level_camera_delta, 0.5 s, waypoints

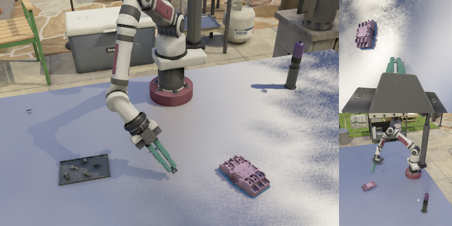R -7 700 693, 58 77 -27, -76 37 -54, 7. Camera 744, -1 59 80, 100 1 0

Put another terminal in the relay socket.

R541496537567562451498
